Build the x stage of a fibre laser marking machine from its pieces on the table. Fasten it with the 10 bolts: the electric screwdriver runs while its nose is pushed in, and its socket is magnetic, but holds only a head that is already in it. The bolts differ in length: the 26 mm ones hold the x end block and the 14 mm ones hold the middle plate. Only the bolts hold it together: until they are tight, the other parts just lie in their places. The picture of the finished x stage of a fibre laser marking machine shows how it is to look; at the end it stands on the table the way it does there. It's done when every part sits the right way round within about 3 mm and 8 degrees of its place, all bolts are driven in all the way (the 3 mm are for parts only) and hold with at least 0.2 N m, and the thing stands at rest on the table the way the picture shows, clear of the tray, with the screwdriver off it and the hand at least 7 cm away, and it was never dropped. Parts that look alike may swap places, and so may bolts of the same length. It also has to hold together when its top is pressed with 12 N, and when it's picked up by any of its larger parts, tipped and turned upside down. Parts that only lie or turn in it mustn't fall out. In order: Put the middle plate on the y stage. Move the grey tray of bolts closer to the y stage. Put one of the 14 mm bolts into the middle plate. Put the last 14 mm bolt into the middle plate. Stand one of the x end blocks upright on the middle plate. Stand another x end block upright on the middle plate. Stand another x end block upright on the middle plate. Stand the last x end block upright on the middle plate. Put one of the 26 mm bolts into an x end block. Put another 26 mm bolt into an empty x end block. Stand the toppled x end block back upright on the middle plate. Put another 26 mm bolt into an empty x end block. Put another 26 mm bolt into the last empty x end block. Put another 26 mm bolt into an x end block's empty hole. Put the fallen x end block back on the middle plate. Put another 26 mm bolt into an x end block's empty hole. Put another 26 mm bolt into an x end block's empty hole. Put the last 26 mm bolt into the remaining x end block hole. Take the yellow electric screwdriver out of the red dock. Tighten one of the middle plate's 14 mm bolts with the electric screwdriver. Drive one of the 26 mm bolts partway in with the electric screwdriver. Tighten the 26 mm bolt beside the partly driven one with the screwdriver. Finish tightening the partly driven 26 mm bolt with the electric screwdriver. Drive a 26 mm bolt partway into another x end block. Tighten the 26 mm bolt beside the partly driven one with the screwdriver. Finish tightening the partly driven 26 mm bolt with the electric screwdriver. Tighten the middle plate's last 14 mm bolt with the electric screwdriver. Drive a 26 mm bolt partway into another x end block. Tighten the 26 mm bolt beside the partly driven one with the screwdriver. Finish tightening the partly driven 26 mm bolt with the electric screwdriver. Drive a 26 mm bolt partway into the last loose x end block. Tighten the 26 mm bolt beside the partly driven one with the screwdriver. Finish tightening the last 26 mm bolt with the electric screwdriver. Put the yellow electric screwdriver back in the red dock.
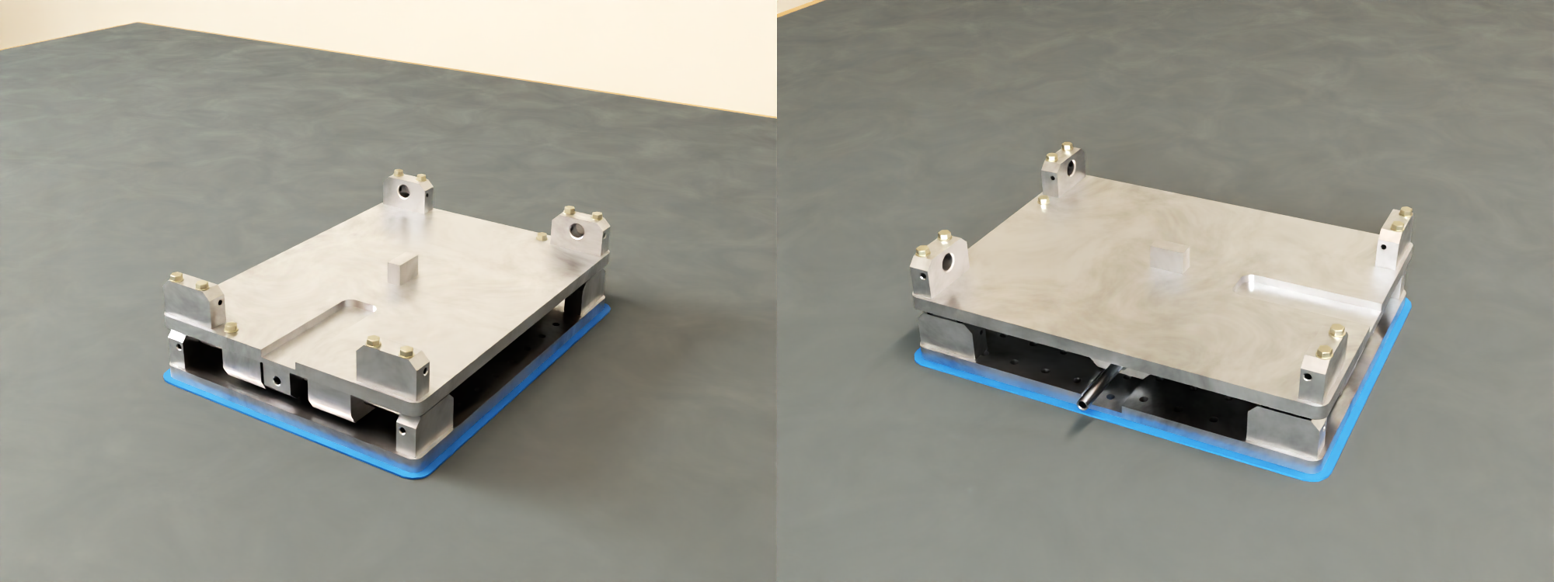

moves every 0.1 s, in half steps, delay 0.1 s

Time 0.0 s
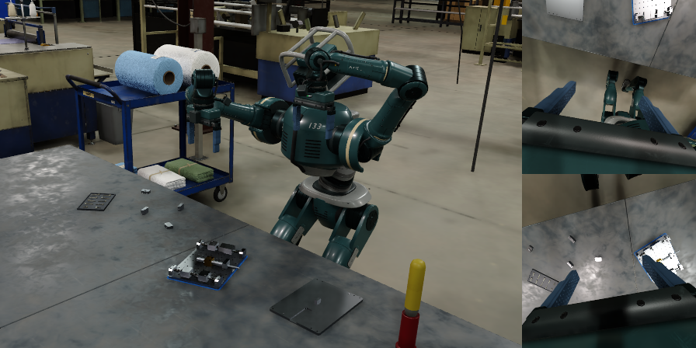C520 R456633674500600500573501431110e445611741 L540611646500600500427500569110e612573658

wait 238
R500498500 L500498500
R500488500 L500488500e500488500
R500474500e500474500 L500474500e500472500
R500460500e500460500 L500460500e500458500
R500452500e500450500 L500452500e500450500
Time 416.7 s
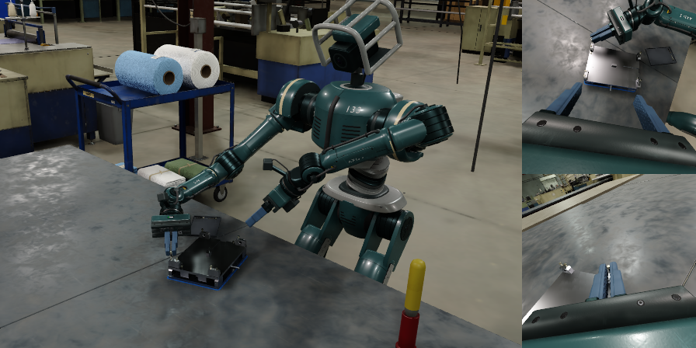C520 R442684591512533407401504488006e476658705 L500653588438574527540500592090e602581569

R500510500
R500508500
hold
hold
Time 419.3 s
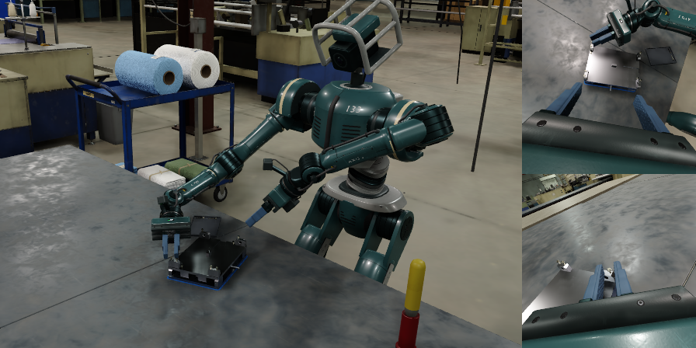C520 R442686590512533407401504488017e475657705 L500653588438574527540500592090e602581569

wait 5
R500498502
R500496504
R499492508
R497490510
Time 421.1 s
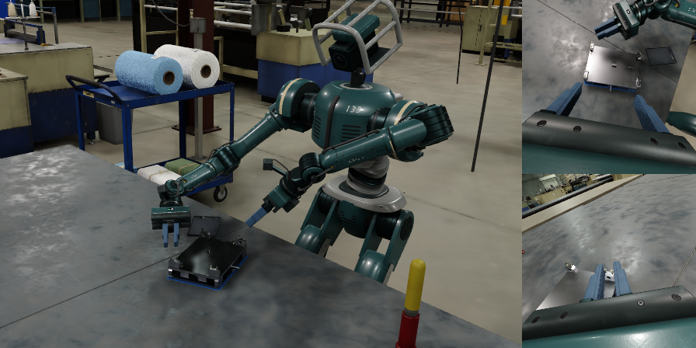C520 R441680595512533407401504488017e472655711 L500653588438574527540500592090e602581569

hold
hold
hold
hold
hold
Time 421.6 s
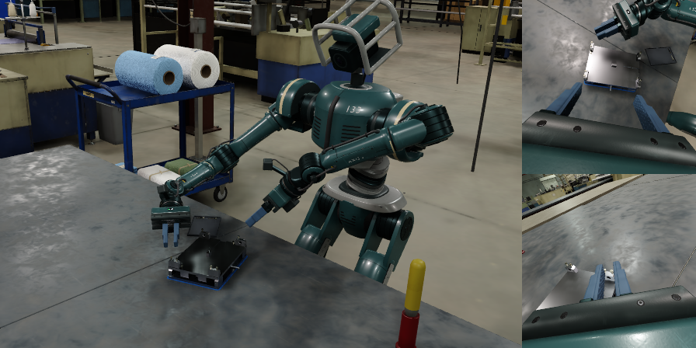C520 R441680595512533407401504488017e471654712 L500653588438574527540500592090e602581569

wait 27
R502492504502498502500
R503484514505498507500
R505476531513494515500
R507474549518490522503
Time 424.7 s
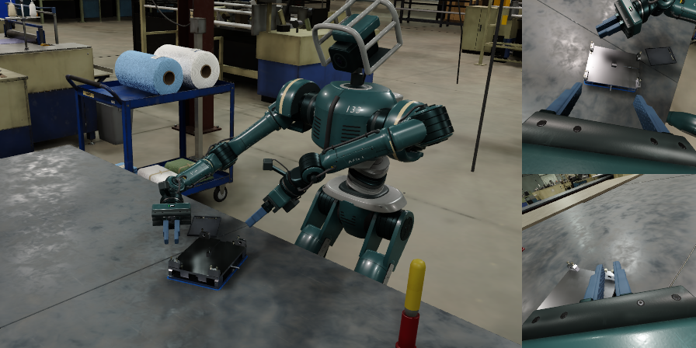C520 R441677597512537408401500487017e470653713 L500653588438574527540500592090e602581569

R509478571525486531500
R511488588531482535497
R514498598533478535500
R516508604533474535500
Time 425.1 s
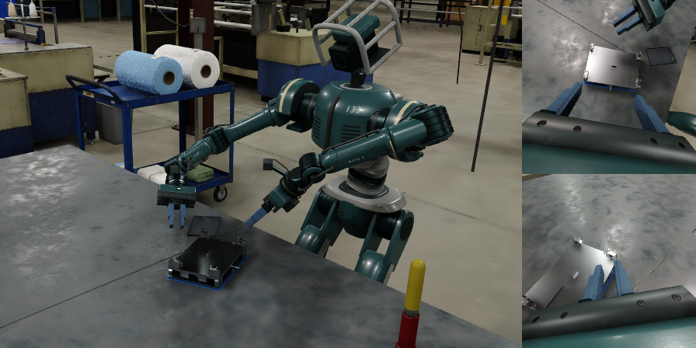C520 R443673613511557418405481474016e463643727 L500653588438574527540500592090e602581569

R517516606533472533497
R517520606533470533500
R515522606535468532500
R516524604535468528500
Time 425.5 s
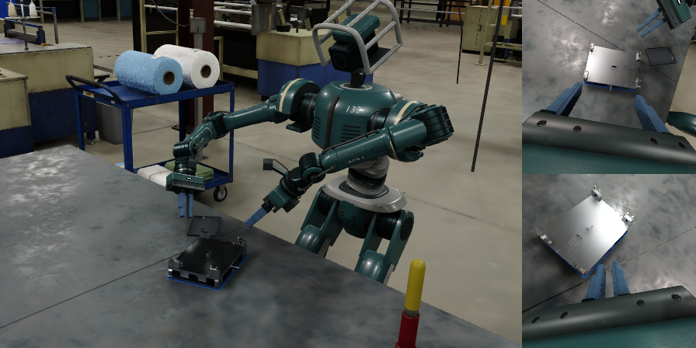C520 R447677636508577437420467450013e461633742 L500653588438574527540500592090e602581569

R516526604536466526500
R516528604536464524497
R516532604536462520509
R514536602536460518500
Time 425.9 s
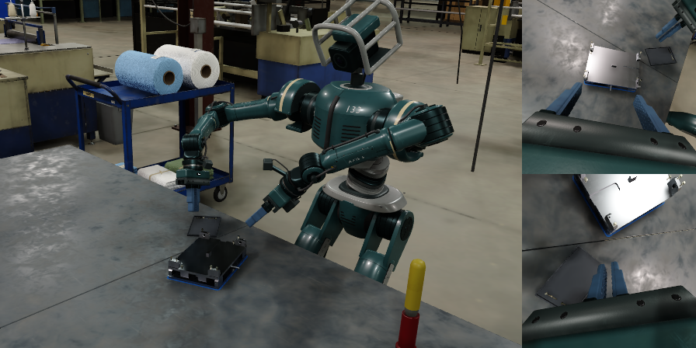C520 R450682659505592461442470424010e463625753 L500653588438574527540500592090e602581569

R514540600537460516500
R514544596535462512500
R512548584533464509500
R508544565527470507500
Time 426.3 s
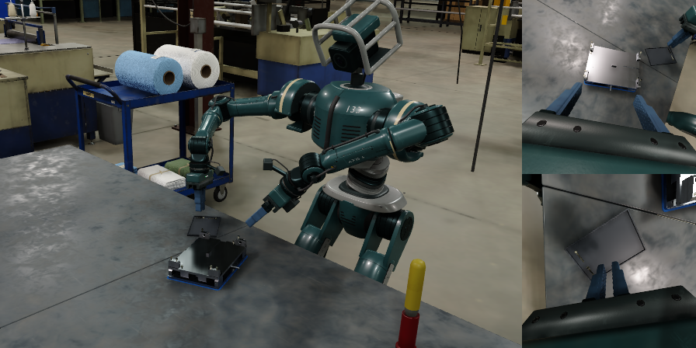C520 R453691680502599487470488405012e465621759 L500653588438574527540500592090e602581569

R506532543520480504500
R505522527514488501500
R503512510506494501500
hold
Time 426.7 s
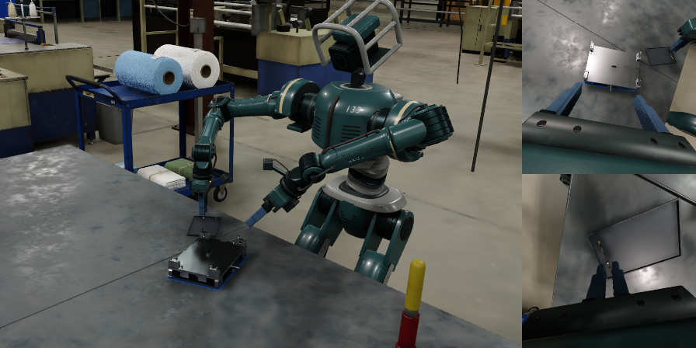C520 R454697688500600500484500401012e466622760 L500653588438574526540500592090e602581569

hold
R500498500500500500500
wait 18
R498502500
R498506500
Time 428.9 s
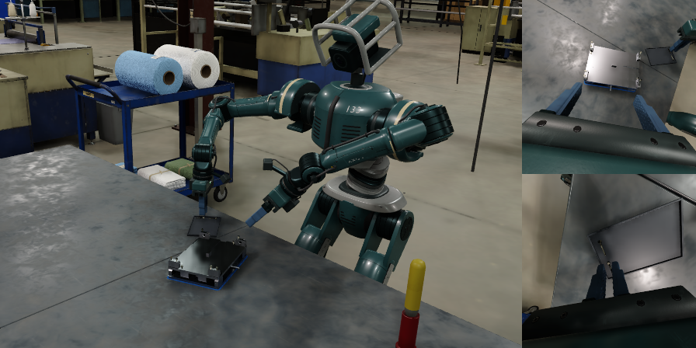C520 R454697688500600500484500401012e466622760 L500653588438574527540500592090e602581569

R498512500
R498514500
R498514502
R500512502
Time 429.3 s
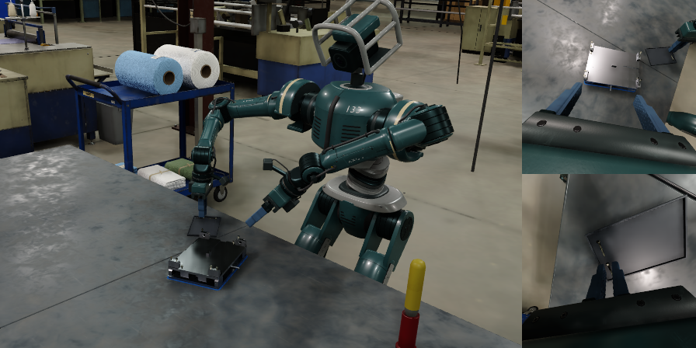C520 R454700688500600500484500401012e466623760 L500653588438574526540500592090e602581569

R500508500
R500504498
R500502496
hold
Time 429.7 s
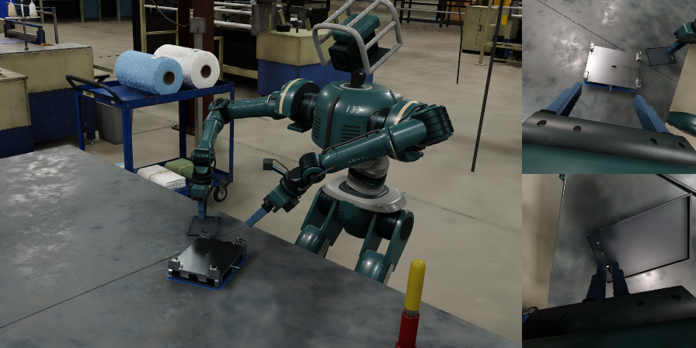C520 R454701688500600500484500401012e466624759 L500653588438574527540500592090e602581569

R500500496500500500497
hold
R500500498500500502500
R500500500501500506500
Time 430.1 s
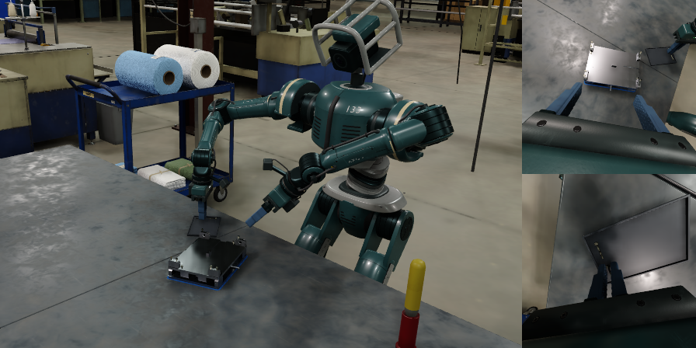C520 R454701687500600500484500401009e465624759 L500653588438574527540500592090e602581569

R500502502503500512500
R500502500502500518500
R500502500502500520500
R500502500504500522500
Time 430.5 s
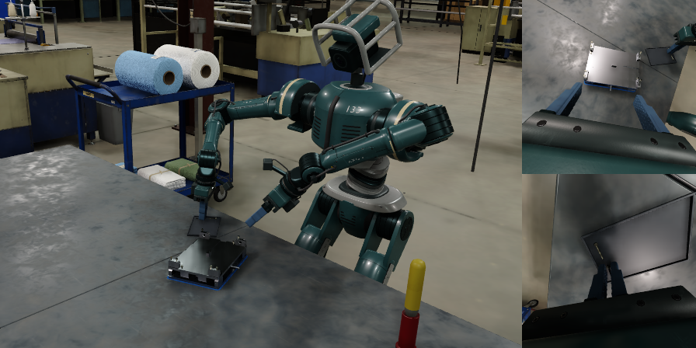C520 R454701687489599502484500401009e466624758 L500653588438574527540500592090e602581569

R500502500504500522500
R500500500502500516500
R500500500503500510500
hold
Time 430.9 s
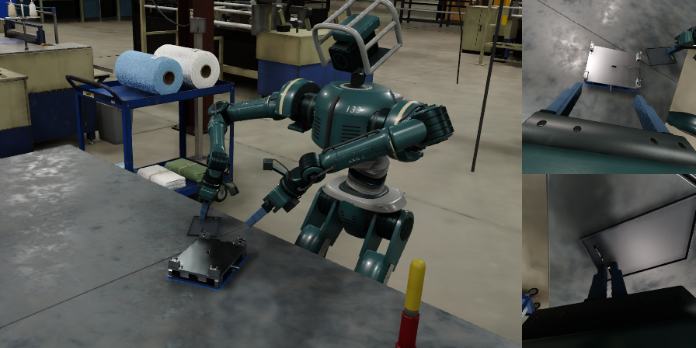C520 R453701688475597504484500401009e466626758 L500653588438574527540500592090e602581569

R502502500500500502491
hold
hold
R500500500
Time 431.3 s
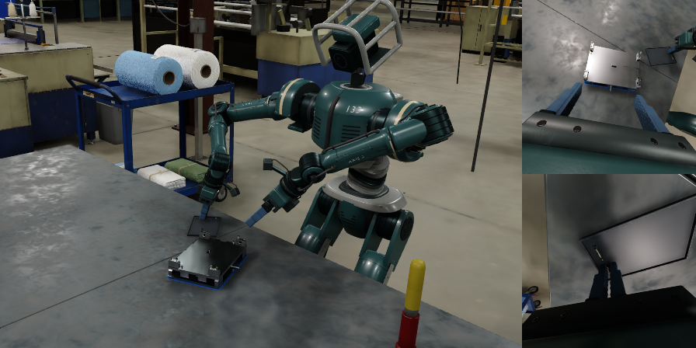C520 R454701687474596504484500401006e465627757 L500653588438574526540500592090e602581569

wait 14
R500498500
R500494500
R500486500498504502500
R500478496496510504500
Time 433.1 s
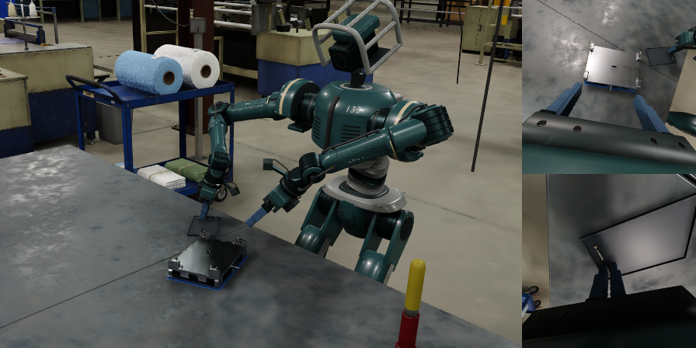C520 R454700687474596504483500401006e465626757 L500653588438574527540500592090e602581569

R501470490491520507500
R499466486485532513500
R500466480480542516500
R501468474476546518500
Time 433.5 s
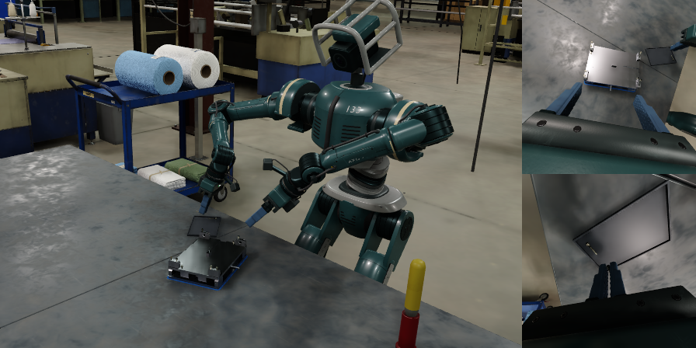C520 R454694685467595501466489407006e465625758 L500653588438574527540500592090e602581569

R503470468472548519500
R505472466470548517500
R506472462468548517500
R506474462468546517500
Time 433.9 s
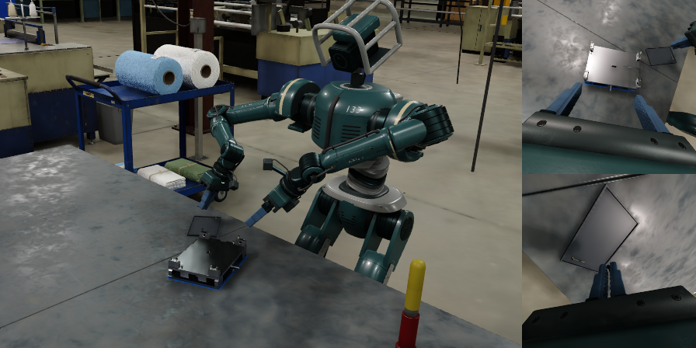C520 R454687679455589496438465429006e465629755 L500653588438574526540500592090e602581569

R506478460466546515500
R506480458464544515500
R506480458462542514500
R506480460460542514500
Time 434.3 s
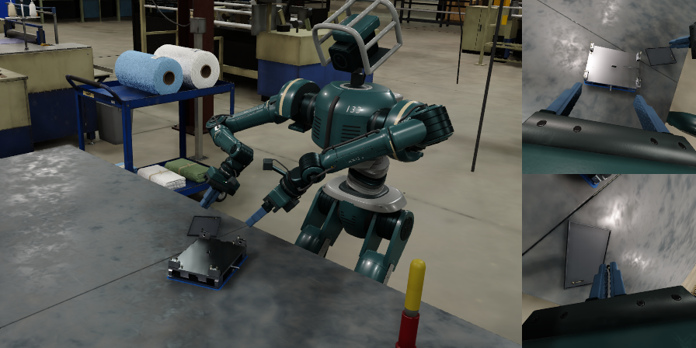C520 R456682670443581491425443465006e465637747 L500653588438574526540500592090e602581569

R506482460459542512500e498522460
R506484458459540512500e483492450
R508486459457536512500e468462440
R508486459455536510500e462444434
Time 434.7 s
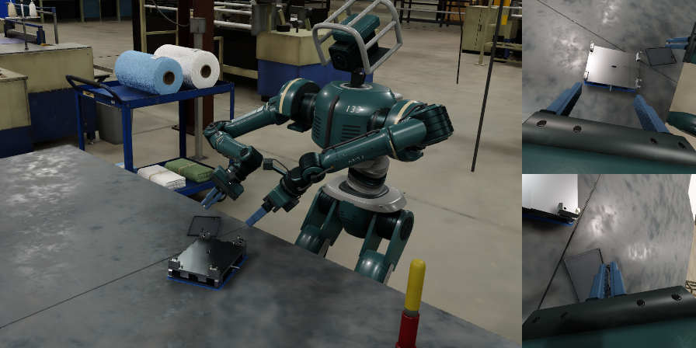C520 R458678661432572486427432508006e464641738 L500653588438574526540500592090e602581569

R506486460453536507500e469440429
R508486459451534507500e478444423
R510490459451532507500e486452420
R508492459451530507500e494460421
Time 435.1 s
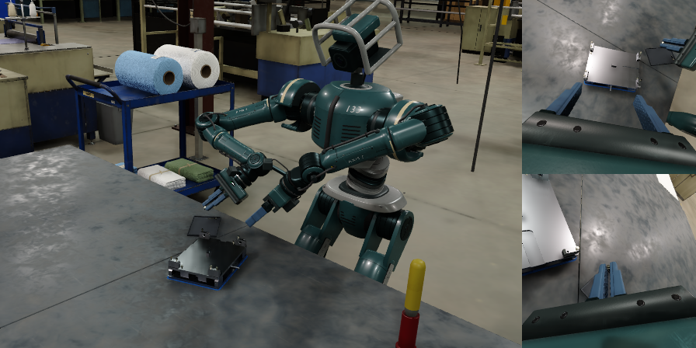C520 R460675653423560481439438549006e457629722 L500653588438574526540500592090e602581569

R508494457449528507500e500466420
R510496457447528505500e508470420
R510500457447526505500e514474423
R508504459445524505500e518480425
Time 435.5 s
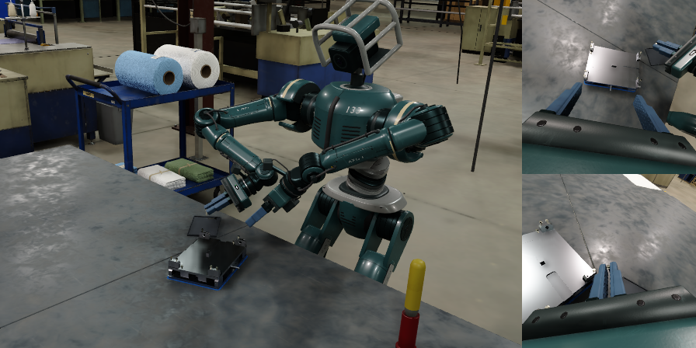C520 R462674643415548477456461581006e457621705 L500653588438574526540500592090e602582569

R507512467449520503500e521488434
R507518475455516504500e522492442
R504520484464512502500e521496454
R501522492476508502500e515502469
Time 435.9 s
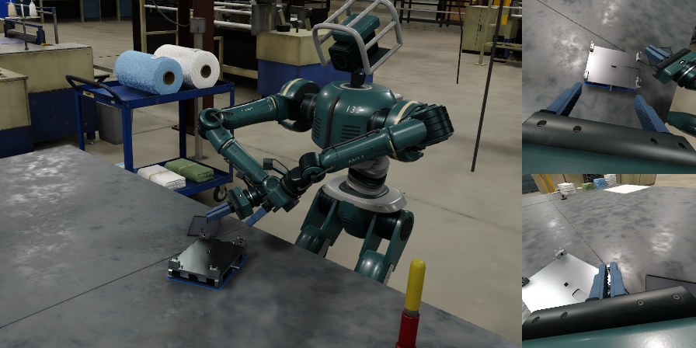C520 R463678636410536473468491594006e461618690 L500653588438574526540500592090e602581569

R498516496486504501500
R500512498
R502508500
hold
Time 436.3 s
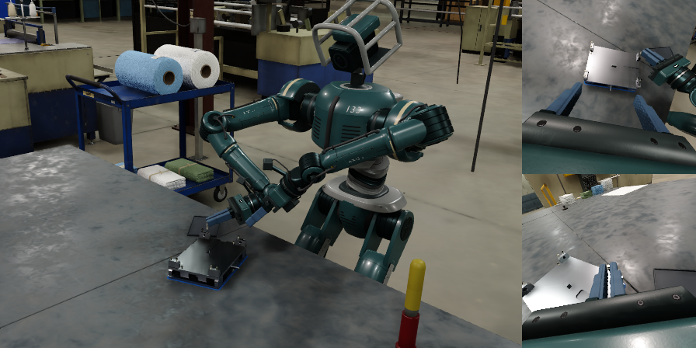C520 R463681635410533473471500596006e463619686 L500653588438574526540500592090e602581569

hold
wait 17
R500502502
R500508504
R500510504
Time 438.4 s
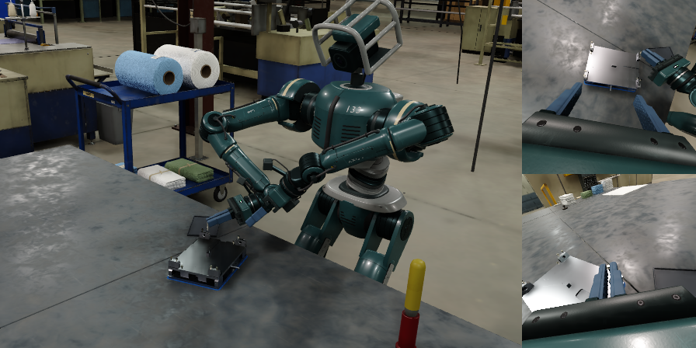C520 R463681636410533473471500596006e464619686 L500653588438574527540500592090e602581569

R500508500
R500506500
R500506500
R500504500
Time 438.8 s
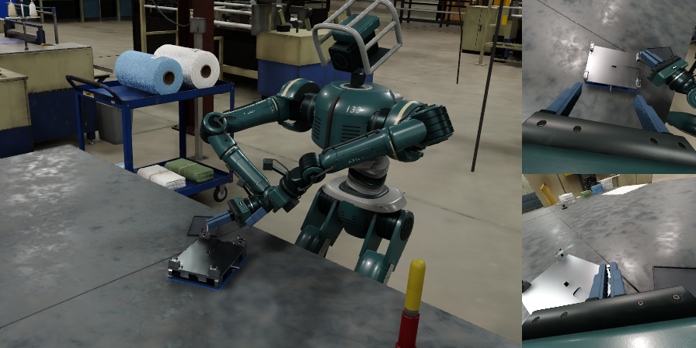C520 R463683636410533473471500596006e464620686 L500653588438574527540500592090e602581569

R500504500
R500506500
R500508500
R500508500
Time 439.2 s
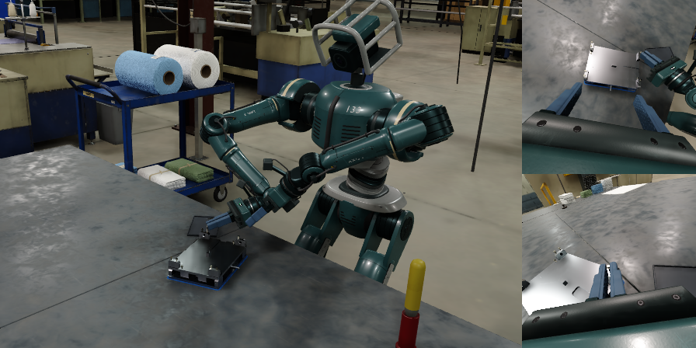C520 R463684636410533473471500596006e464620685 L500653588438574526540500592090e602581569

R500510500
R502510500
hold
hold
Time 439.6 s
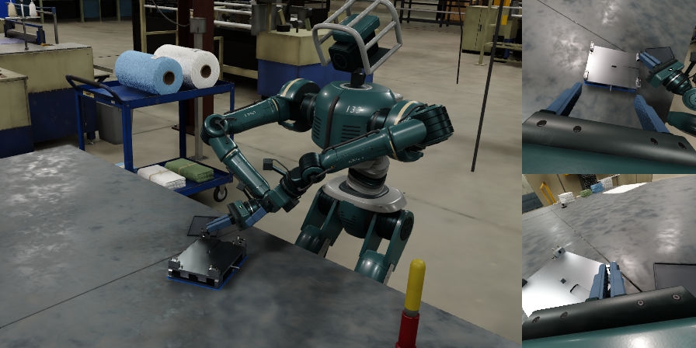C520 R463686636410533473471500596006e465621685 L500653588438574526540500592090e602581569

hold
hold
Re500492496
hold
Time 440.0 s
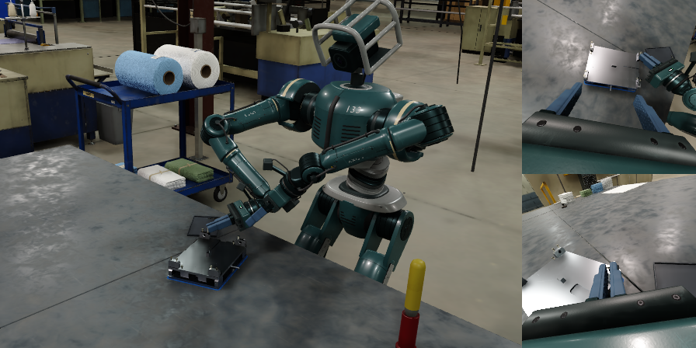C520 R463686636410533473471500596006e465621685 L500653588438574527540500592090e602581569

hold
hold
R500500502
hold
hold
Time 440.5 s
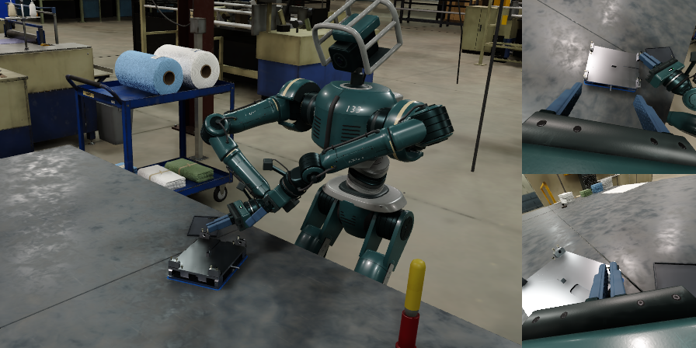C520 R463686636410533473471500596006e465620684 L500653588438574527540500592090e602581569

R500500500500502500509
hold
hold
hold
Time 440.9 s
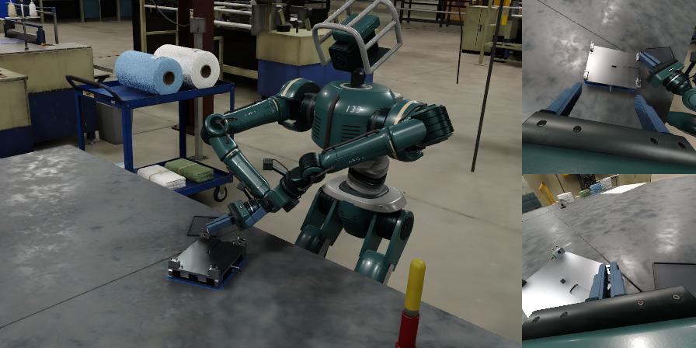C520 R463686636409533473472500596006e465621684 L500653588438574527540500592090e602581569

R500500500500500500509
hold
hold
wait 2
R500500500500498500514
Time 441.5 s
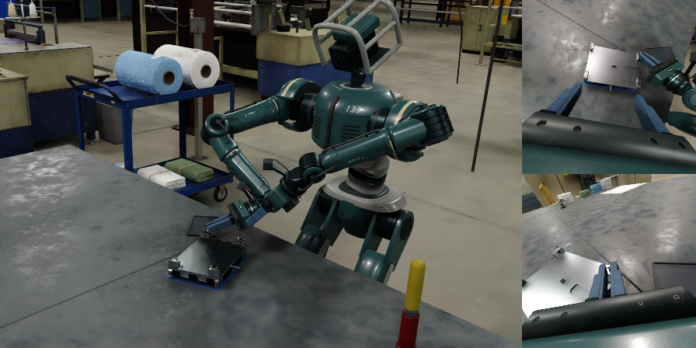C520 R463686636409533473472500596007e465621684 L500653588438574527540500592090e602581569

R500500500500498500510
R498500500500500500500
hold
R500500500
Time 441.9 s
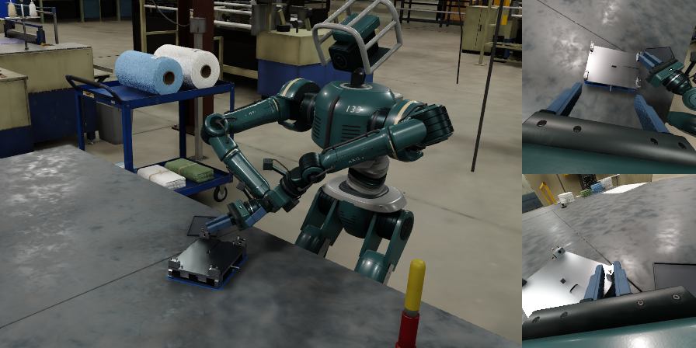C520 R463686636410533473471500596017e465620684 L500653588438574527540500592090e602581569

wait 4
R502498500
R504494500
R508490501
R510490503
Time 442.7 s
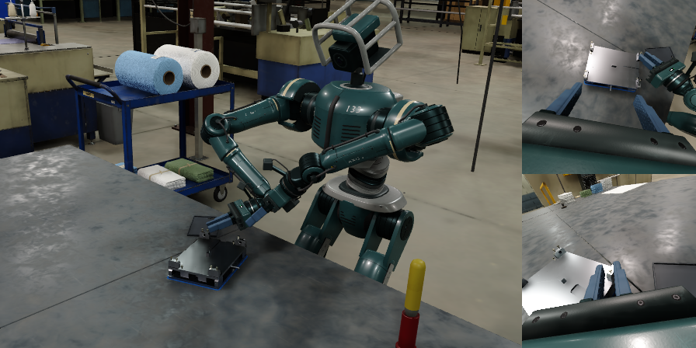C520 R464685636409533473471500596017e465620684 L500653588438574527540500592090e602581569

R510486503
R510482503
R512478503
R510478503
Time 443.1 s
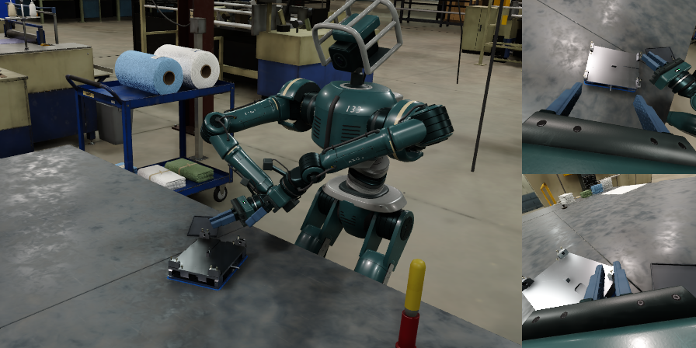C520 R466682637410533473471500596017e465619684 L500653588438574527540500592090e602581569

R506486503
hold
hold
hold
Re497514512
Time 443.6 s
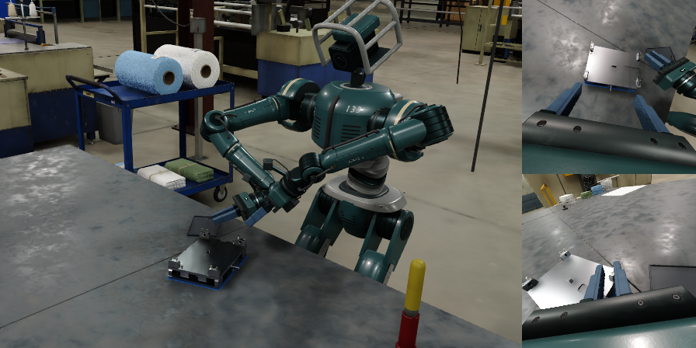C520 R467679637409533473471500596017e465618684 L500653588438574527540500592090e602581569

hold
hold
hold
hold
R502494500502498498500
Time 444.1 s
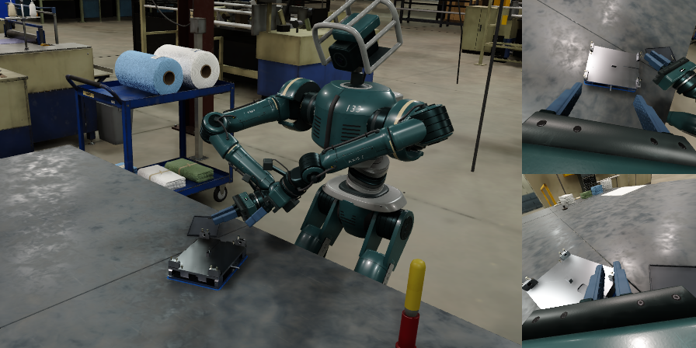C520 R467680637409533473471500596017e464620685 L500653588438574527540500592090e602581569

R502490502508498499500e499476494
R501484508518494498500e499450486
R501480512529488495500e499426486
R500482522541484492500
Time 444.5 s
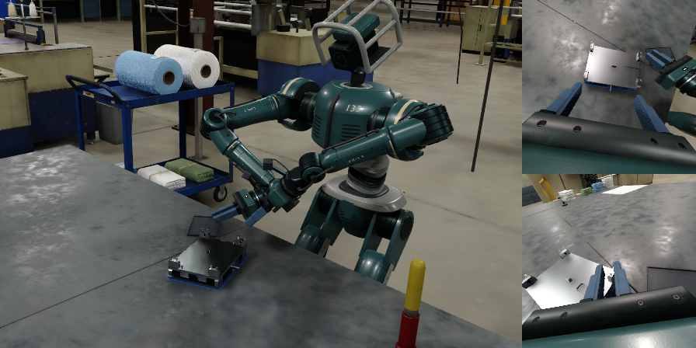C520 R468678638411536473469494595017e464614684 L500653588438574526540500592090e602581569

R497486532549478491503e490432521
R496496540553474489500
R496502540553472489497
R496506542551470489500
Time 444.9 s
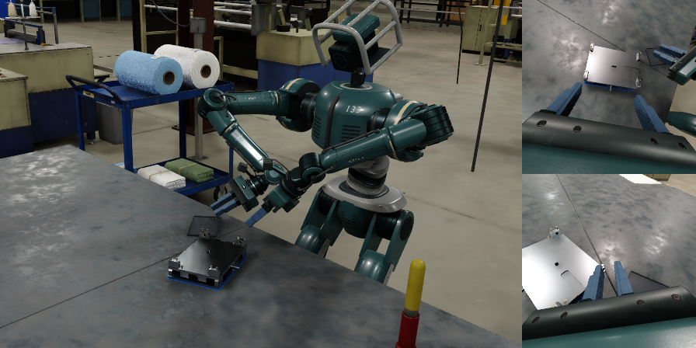C520 R467674645418550474453465581020e462599687 L500653588438574527540500592090e602581569

R494508544549468489500e480472558
R496512542547466489497e474500578
R498514540548464487500e473516588
R496514540546460486500e476520594
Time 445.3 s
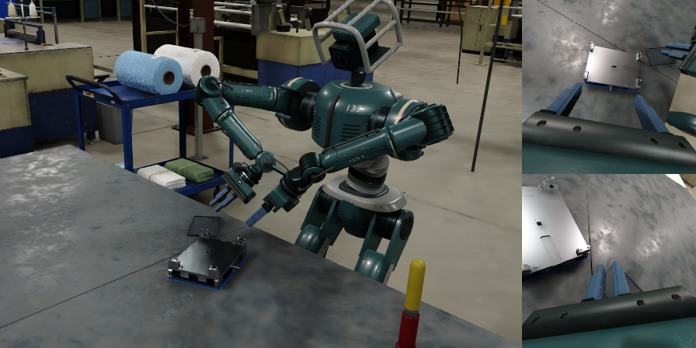C520 R466676654428566478433444550014e458593700 L500653588438574526540500592090e602581569

R496514540544458486500e482520595
R498518542542456486500e491526594
R498516542540454486500e497528592
R498514540536454485500e503528589 Le500500500
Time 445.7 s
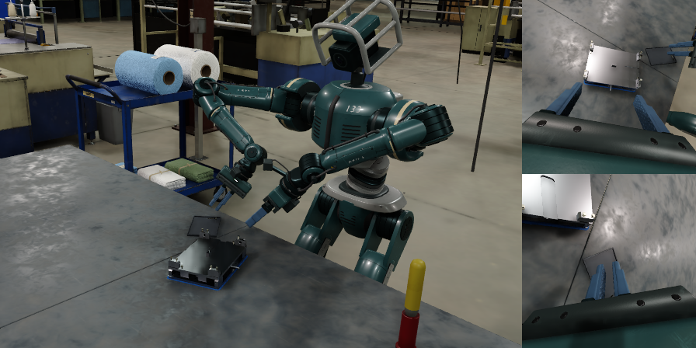C520 R465679663442580482419442507014e454598720 L500653588439574527540500592090e602581569

R498520540536452485497e508528581
R498520538534450483496e513526576
R498516538530450483509
R498520540528448483500e516510560
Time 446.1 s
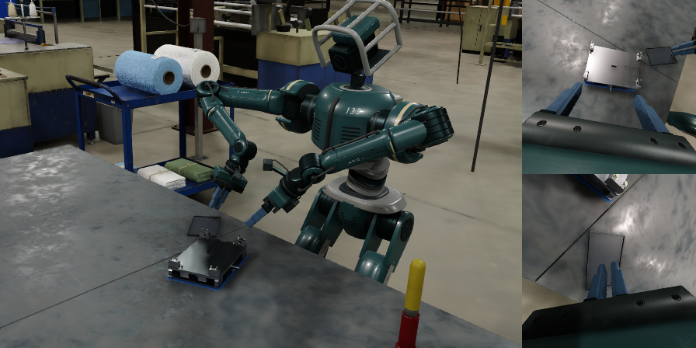C520 R464683671458590487418456463009e456604738 L500653588438574526540500592090e602582569

R496522538526446482500 Le496496500
R496524536524446480500e516510546
R498524536522446480500
R500528536518446480500
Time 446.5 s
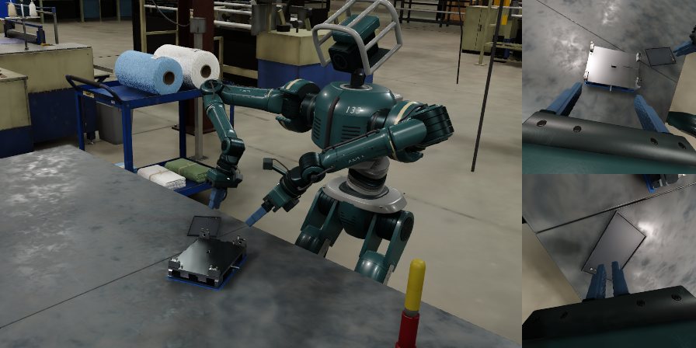C520 R464688679475596492435477427012e459605749 L500653588438574526540500592090e602582569

R499526532514444479500
R501528528512448479500
R502526522510456483500
R503520514507468487500
